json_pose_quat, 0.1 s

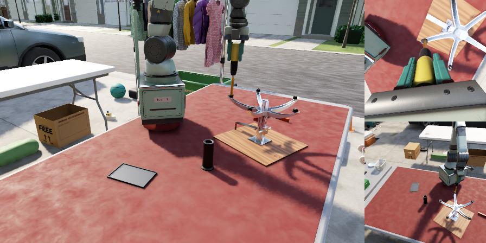R 291 -197 362, 0 -1 -100, 87 -50 0, 34. Camera -134 -1239 548, 18 90 -40, 98 -19 1
{"arm": {"position": [0.291, -0.197, 0.362], "rotation": [0.004, 0.865, 0.501, -0.004], "gripper": 0.034}}

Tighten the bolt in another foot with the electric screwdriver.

{"arm": {"position": [0.290, -0.196, 0.365], "gripper": 0.000}}
